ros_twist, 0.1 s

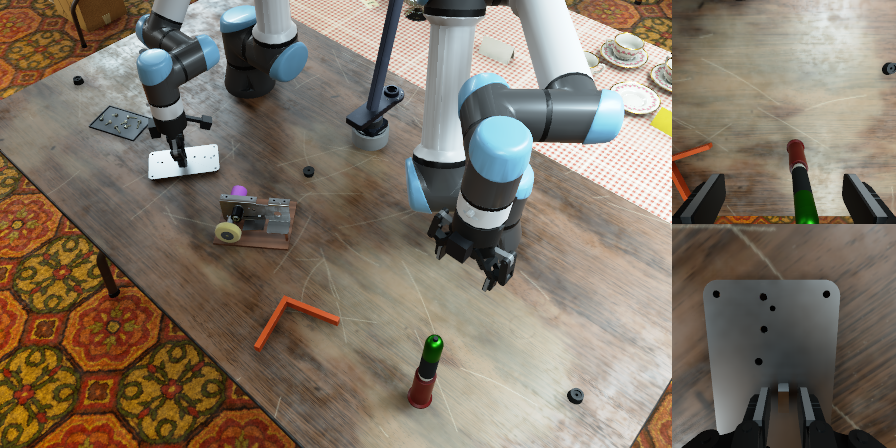R 412 -284 801, -1 0 -100, 59 80 0, 22. L 381 520 1061, 0 0 -100, 0 100 0, 85. Camera 925 739 1859, -46 -43 -78, -68 73 0

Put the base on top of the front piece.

right_twist: {linear: {x: 0.000, y: 0.000, z: 0.000}, angular: {x: 0.00, y: 0.00, z: 0.00}}
right_gripper: {position: 0.022}
left_twist: {linear: {x: 0.000, y: 0.000, z: 0.000}, angular: {x: 0.00, y: 0.00, z: 0.00}}
left_gripper: {position: 0.085}
